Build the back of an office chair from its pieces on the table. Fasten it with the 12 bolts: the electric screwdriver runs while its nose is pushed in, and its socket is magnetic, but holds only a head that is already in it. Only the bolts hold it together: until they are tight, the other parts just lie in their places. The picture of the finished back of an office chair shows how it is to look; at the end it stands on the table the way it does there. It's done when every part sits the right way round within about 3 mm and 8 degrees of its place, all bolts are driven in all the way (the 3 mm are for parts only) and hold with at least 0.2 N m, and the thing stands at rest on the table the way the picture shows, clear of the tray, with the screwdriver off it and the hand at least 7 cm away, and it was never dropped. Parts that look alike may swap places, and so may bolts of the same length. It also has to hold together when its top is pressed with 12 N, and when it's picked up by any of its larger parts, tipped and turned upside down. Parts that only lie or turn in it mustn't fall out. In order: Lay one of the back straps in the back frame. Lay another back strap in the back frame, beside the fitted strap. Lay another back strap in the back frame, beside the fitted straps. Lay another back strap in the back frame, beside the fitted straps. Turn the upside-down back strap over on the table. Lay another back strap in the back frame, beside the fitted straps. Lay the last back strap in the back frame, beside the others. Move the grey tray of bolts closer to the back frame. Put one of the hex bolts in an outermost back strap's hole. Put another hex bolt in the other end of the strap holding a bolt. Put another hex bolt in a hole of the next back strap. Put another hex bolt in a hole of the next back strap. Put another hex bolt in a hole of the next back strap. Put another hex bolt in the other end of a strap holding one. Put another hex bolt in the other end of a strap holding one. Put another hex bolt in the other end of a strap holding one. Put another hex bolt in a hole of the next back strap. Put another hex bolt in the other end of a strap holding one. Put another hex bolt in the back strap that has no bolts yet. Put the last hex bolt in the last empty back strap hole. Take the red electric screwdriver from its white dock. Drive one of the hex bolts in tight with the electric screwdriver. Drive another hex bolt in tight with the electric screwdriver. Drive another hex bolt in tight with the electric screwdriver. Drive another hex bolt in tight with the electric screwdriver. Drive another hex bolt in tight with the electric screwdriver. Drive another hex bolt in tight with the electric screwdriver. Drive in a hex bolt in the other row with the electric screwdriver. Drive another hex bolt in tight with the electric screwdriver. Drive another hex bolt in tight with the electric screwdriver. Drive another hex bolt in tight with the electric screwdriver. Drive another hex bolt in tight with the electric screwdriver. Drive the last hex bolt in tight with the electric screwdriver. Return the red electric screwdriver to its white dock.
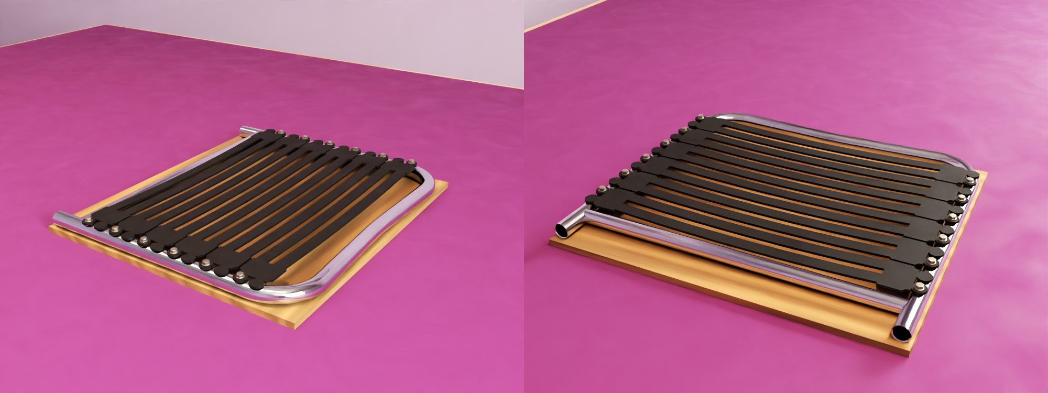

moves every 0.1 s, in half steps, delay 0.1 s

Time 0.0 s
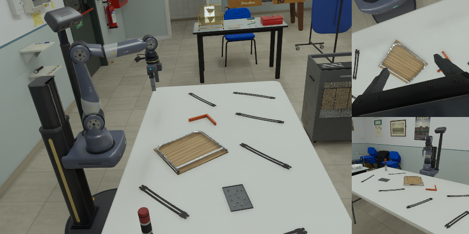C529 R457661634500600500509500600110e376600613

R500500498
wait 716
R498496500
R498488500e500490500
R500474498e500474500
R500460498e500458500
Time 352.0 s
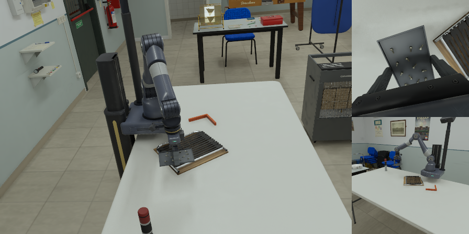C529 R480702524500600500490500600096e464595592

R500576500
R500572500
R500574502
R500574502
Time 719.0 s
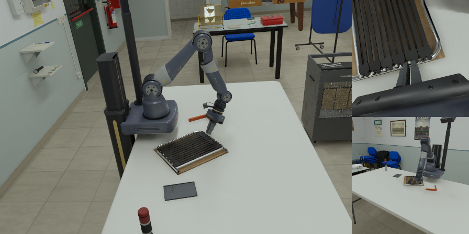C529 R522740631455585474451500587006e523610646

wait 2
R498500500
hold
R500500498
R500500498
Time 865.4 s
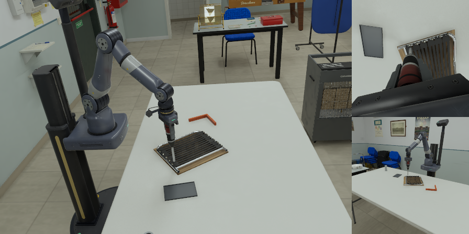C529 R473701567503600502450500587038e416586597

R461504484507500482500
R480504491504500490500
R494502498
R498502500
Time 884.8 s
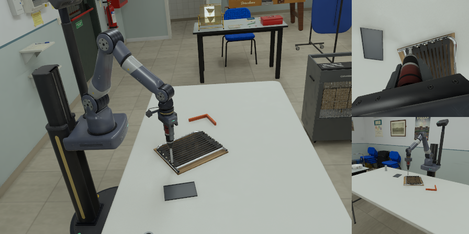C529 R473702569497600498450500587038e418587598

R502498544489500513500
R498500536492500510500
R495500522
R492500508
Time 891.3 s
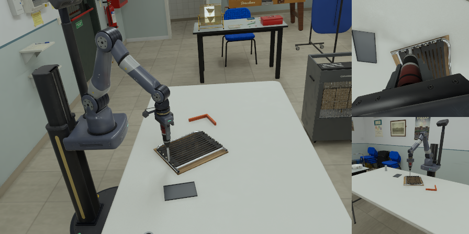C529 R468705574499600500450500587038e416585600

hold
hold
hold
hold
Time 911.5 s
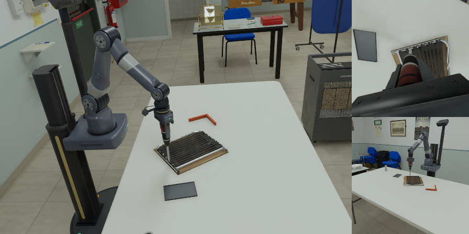C529 R468703575499600500449500586038e414584601

R483492527
R483494529
R487498523
R493498512
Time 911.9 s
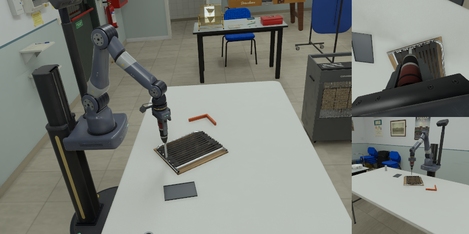C529 R465702580499600500450500587038e411582604

R496500506
R498502504
R498504502
R498504500
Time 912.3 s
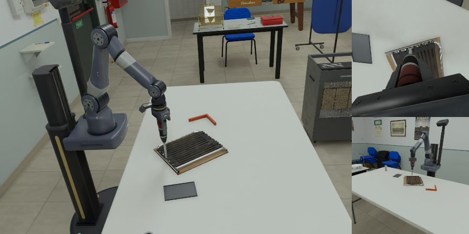C529 R464702582499600500450500586038e411582605

hold
R498500500
hold
R500498500
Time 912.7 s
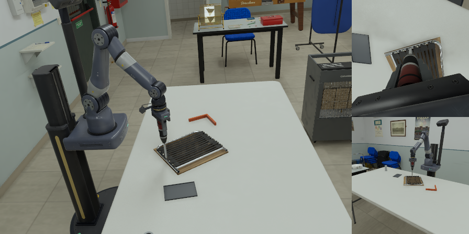C529 R464703582499600500450500586038e411582604

R500498498
R500500500
R498500500
hold
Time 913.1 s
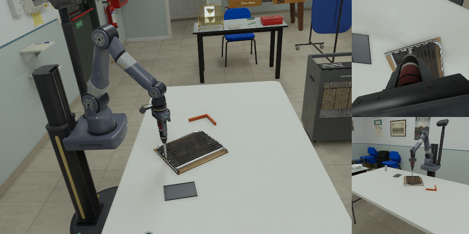C529 R464704582499600500450500586038e412583604

hold
hold
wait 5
R498498500
R498500500
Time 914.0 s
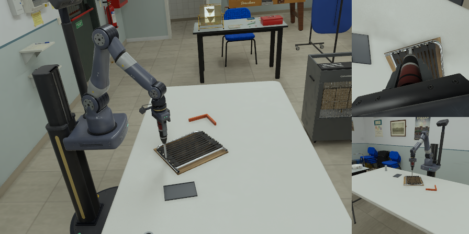C529 R464704582499600500450500586038e412583604

R498502498
R500504498
R500506500
R500506500
R498506500
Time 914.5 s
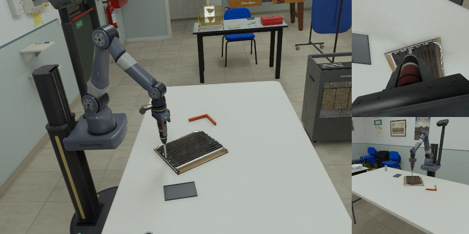C529 R464704582499600500450499587038e412583604

hold
hold
hold
hold
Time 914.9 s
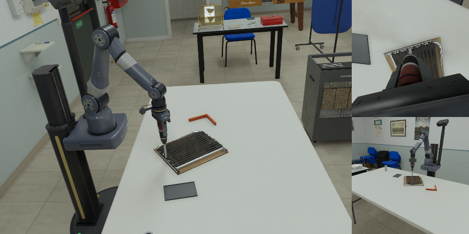C529 R464705582500600501450499587038e412583604

R498504500
R498506500
hold
R498506500
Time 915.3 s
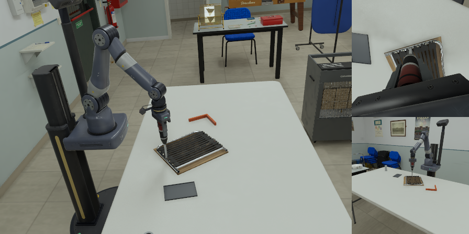C529 R464705582500600500450500587038e412583604

hold
hold
R498506500
hold
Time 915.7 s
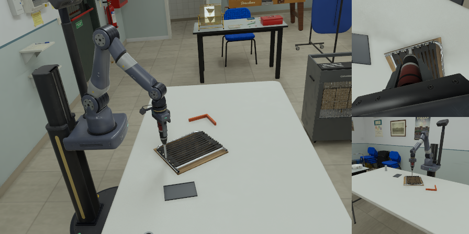C529 R464705582499600500450500586038e413583604

hold
hold
R498506500
hold
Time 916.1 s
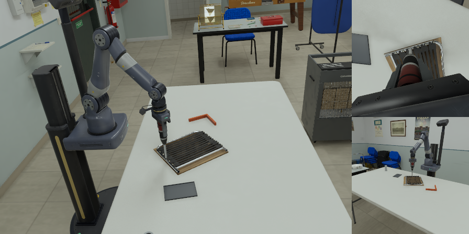C529 R464705582499600500450500586038e413583604

R498506500
hold
R500506500
R500508500
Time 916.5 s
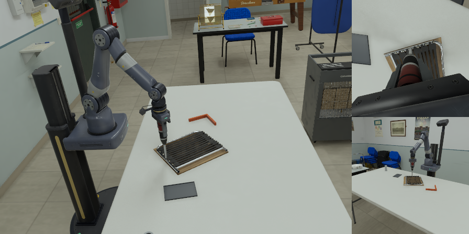C529 R464705582499600500450500586038e413583603

hold
R498506500
R498506500
hold
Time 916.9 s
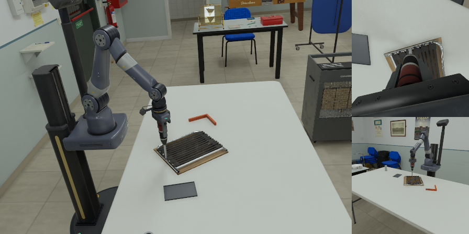C529 R464706582499600500450500586038e413583603

R498506500
hold
hold
hold
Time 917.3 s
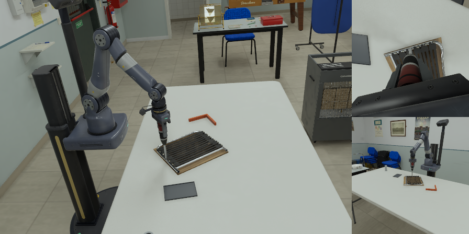C529 R464706582499600500450500586038e413583603

hold
hold
hold
hold
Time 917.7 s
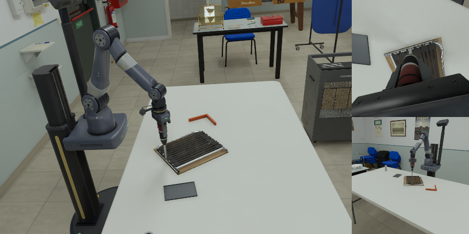C529 R464706582499600500450500586038e413583603

hold
hold
hold
hold
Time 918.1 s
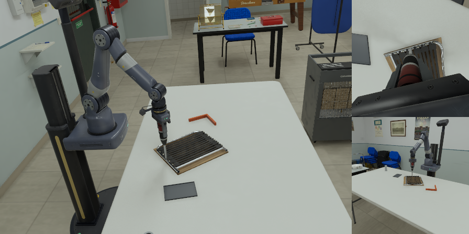C529 R464706582499600500450500586038e413583603

hold
hold
hold
hold
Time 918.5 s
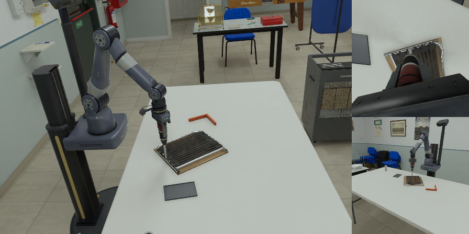C529 R464706582499600500450500586038e413583603

hold
hold
hold
R498502500
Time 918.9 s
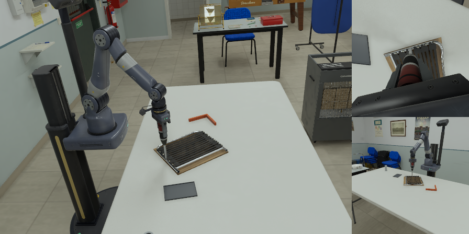C529 R464706582499600500450500586038e413583603

R498496502500494500500
R500490502500490500500
R500490500
R500486500
